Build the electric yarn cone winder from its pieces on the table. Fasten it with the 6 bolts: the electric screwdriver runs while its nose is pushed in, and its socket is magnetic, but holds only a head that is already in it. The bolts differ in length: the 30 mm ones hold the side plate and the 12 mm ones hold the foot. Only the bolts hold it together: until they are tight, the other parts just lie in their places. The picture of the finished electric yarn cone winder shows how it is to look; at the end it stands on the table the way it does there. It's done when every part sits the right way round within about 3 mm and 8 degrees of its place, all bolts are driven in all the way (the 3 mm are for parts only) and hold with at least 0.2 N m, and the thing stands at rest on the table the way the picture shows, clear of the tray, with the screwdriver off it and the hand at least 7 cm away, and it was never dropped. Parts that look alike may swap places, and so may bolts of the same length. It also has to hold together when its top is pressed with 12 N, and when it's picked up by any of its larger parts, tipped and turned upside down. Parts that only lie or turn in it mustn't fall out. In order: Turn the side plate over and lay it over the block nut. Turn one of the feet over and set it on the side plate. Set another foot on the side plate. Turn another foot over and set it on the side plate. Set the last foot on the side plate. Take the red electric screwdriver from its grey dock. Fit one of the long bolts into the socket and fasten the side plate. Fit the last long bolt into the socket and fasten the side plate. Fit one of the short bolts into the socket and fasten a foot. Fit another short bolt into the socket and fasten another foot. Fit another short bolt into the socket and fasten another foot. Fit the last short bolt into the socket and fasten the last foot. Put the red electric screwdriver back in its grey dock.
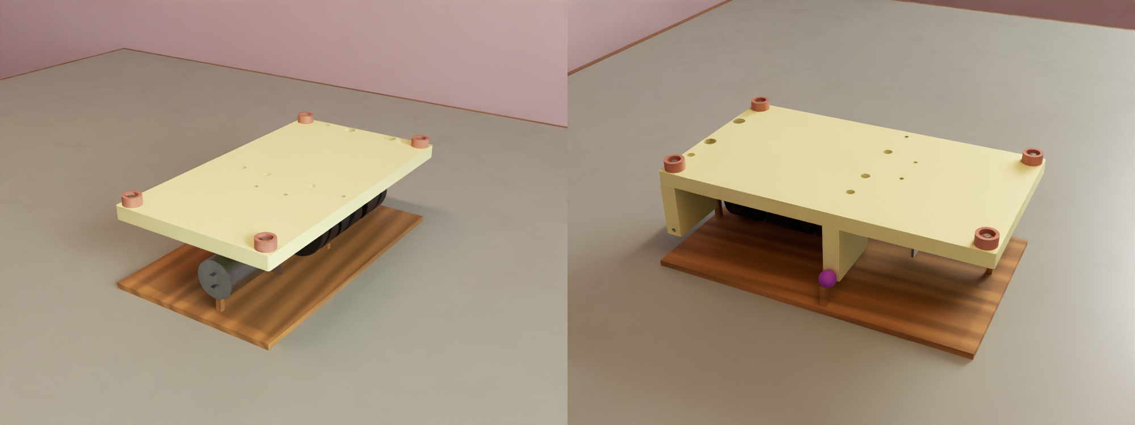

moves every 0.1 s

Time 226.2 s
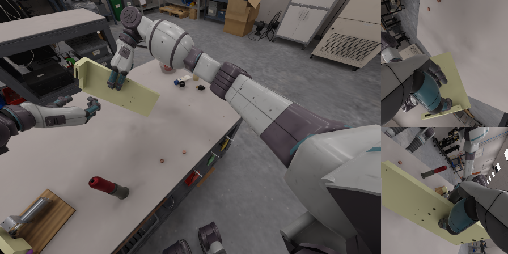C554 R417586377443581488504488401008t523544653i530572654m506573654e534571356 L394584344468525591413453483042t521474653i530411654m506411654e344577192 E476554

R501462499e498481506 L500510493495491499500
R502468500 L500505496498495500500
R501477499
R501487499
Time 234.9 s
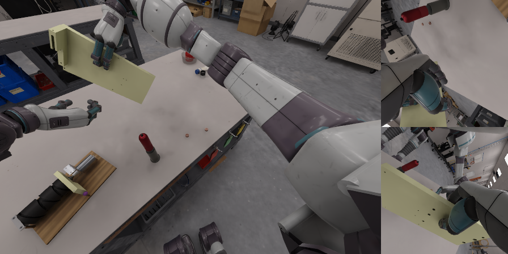C554 R417564377443582488504488401008t522544653i530572654m506573654e531558358 L394585343463528589414453479042t521474653i530411654m506411654e344579193 E476554

B471541512
B471541512
B471542513
B471542513
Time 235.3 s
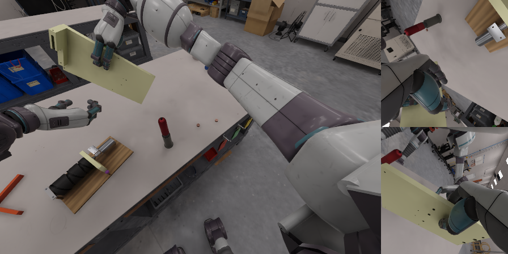C554 R417563377443582488504488401008t522544653i530572654m506573654e531558359 L394585343463528589414453479042t521474653i530411654m506411654e344579193 E476554

B470542513
B470542513
B471542513
B471542512
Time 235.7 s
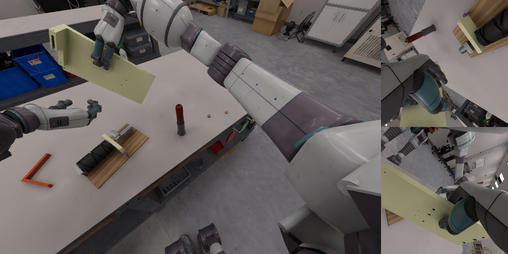C554 R417563377443582488504488401008t522544653i530572654m506573654e531558359 L394585343463528589414453479042t521474653i530411654m506411654e344579193 E476554

B472541512
Rt500522492 B473539512
B474538512
B475536511
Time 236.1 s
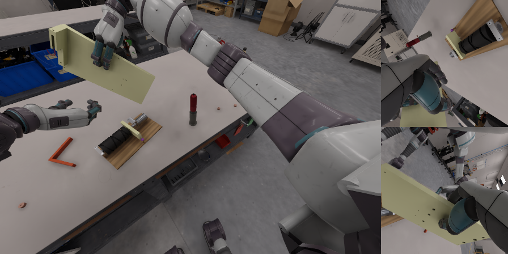C554 R417564377443582488504488401008t522544653i530572654m506573654e531558359 L394585343463528589414453479042t521474653i530411654m506411654e345579193 E476554

B476535510
B477532510
B479530509
B480528509
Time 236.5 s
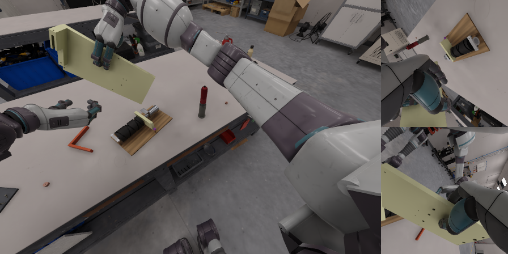C554 R417563377443582488504488401008t522544653i530572654m506573654e532558359 L394585343463528589414453479042t521474653i530411654m506411654e345579193 E476554

B482526508
B484523507
B487520506
B489517505
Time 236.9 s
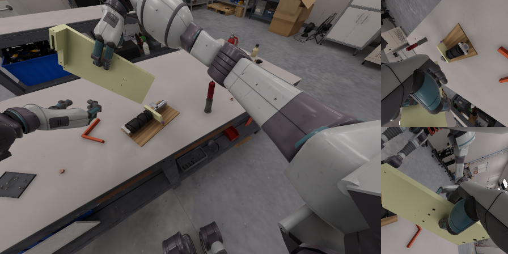C554 R417563377443582488504488401008t522544653i530572654m506573654e532558359 L394585343463528589414453479042t521474653i530411654m506411654e345579193 E476554

B490514504
B492511503
B494508502
B497505501
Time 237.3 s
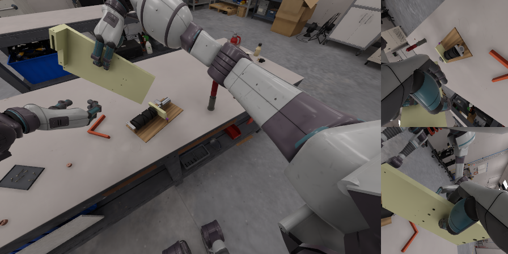C554 R417563377443582488504488401008t522544653i530572654m506573654e531558359 L394585343463528589414453479042t521474653i530411654m506411654e345579193 E476554

hold
hold
hold
hold
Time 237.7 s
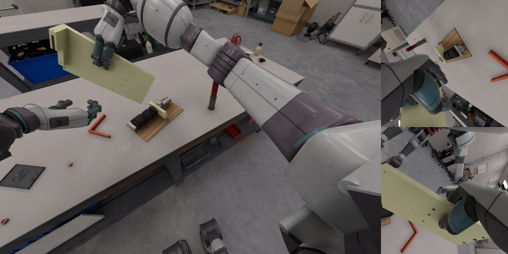C554 R417564377443582488504488401008t522544653i530572654m506573654e531558358 L394585343463528589414453479042t521474653i530411654m506411654e344579193 E476554

hold
hold
hold
hold
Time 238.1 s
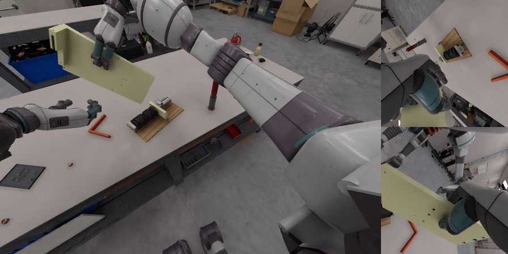C554 R417564377443582488504488401008t522544653i530572654m506573654e531558359 L394585343463528589414453479042t521474653i530411654m506411654e344579193 E476554

hold
hold
hold
Ri499485494
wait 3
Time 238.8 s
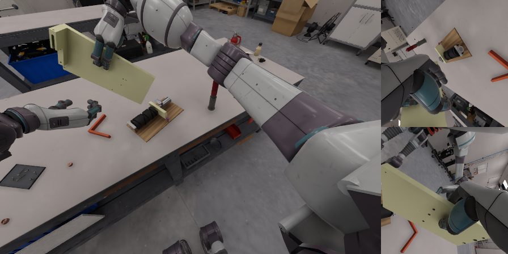C554 R417564377443582488504488401008t522544653i529572654m506573654e531558359 L394585343463528589414453479042t521474653i530411654m506411654e344579193 E476554

hold
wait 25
Rt499522492
hold
hold
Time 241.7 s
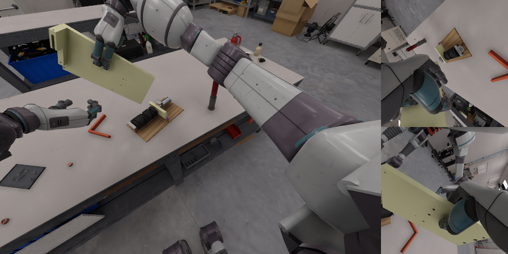C554 R417564377443582488504488401008t522544653i529572654m506573654e531558359 L394585343463528589414453479042t521474653i530411654m506411654e344579193 E476554

hold
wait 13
R504495498501500499500
R508493497503499498500
R514487495507498497500
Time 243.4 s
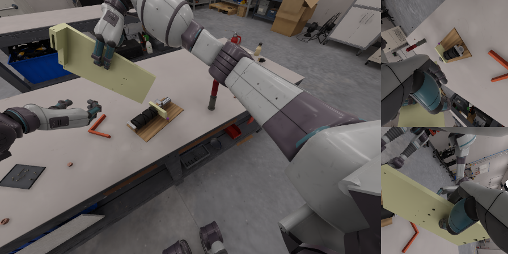C554 R419563377445583490504491401008t522544653i529572654m506573654e532557359 L394585343463528589414453479042t521474653i530411654m506411654e345579193 E476554

R520482493511497496500
R527477490516496495500
R531478489519495495500
R531482488521495496500
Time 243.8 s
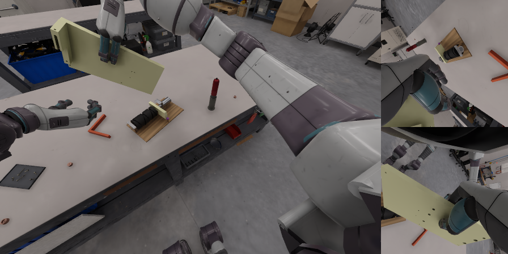C554 R429555374450586507510514401008t522544653i529572654m506573654e540552361 L394585343463528589414453479042t521474653i530411654m506411654e344579193 E476554

R529490488522495496500e531484504
R526497489523495498500
R524502490523494500500
R521508490522494501500
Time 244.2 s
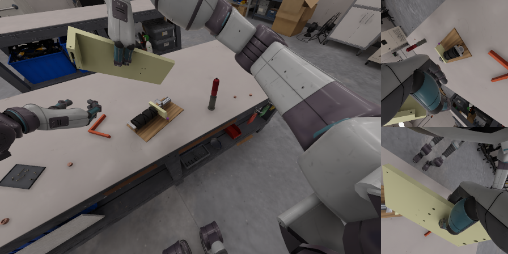C554 R439555371449580531517544412008t522544653i529573654m506573654e553548362 L394585343463528589414453479042t521474653i530411654m506411654e344579193 E476554

R518513491522495502500
R516519493522495503500i500484494e532506497
R515523495522495504500
R513526498522495505500i500483493
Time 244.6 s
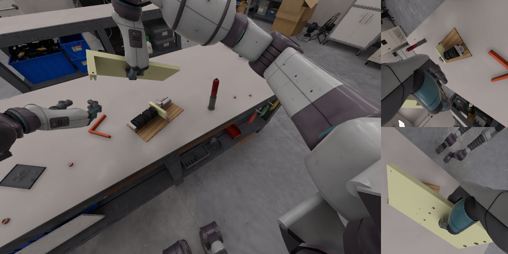C554 R445564370443565550519570431008t522545653i529574654m506572654e566551361 L394586343463528589414453479042t521474653i530411654m506411654e344579193 E476554

R511532499522494505500
R510535501522494506500
R509538501522494506500i500481493
R507542503521495507500
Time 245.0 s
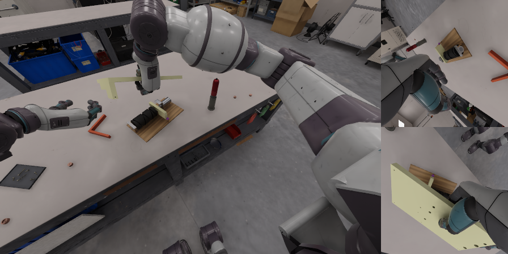C554 R448578371434542562517589457008t523546652i529575654m506572654e579560357 L394586343463528589414453479042t521474653i530411654m506411654e344579193 E476554

R503546504521495508500m500494498
R501547505521495508500
R500545505521495508500t497520492
R500542505518495507500
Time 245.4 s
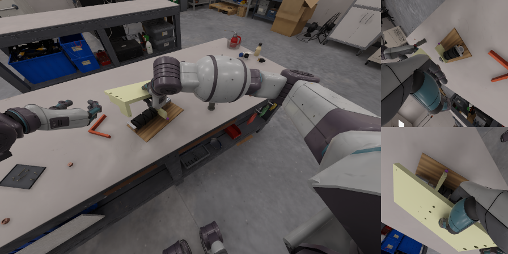C554 R447596374426517565508598484008t523546652i528575655m506572654e590573350 L394586343463528589414453479042t521474653i530411654m506411654e344579193 E476554

R500541504514496505500
R501536502510497504500
R501532500507499503500t497519493i501479492
R502528500
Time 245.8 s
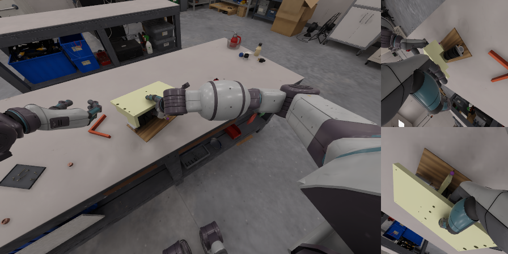C554 R447610375423505564504600497008t523546652i529575655m506572654e596583344 L394586343463528589414453479042t521474653i530411654m506411654e344579193 E476554

R502526499
R502520500i500480492
R501514500
R500506500
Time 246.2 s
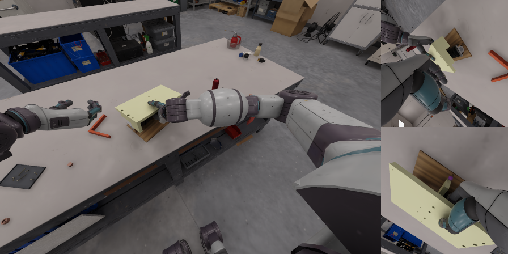C554 R448618375424505564503600497008t523546653i531575655m506573654e597588342 L393586343463528589414453479042t521474653i530411654m506411654e344579193 E476554

hold
Rm500493497
hold
hold
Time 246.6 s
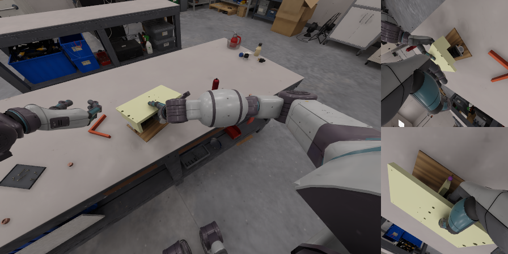C554 R448618375424505564503600497008t522546653i531575654m506573654e597588342 L394586343463528589414453479042t521474653i530411654m506411654e344579193 E476554

hold
Lt500501501i500497501m500501499
R500499500502500500500 Lt500511502i498487502m500512493
Lt500524502i495472501m501527473
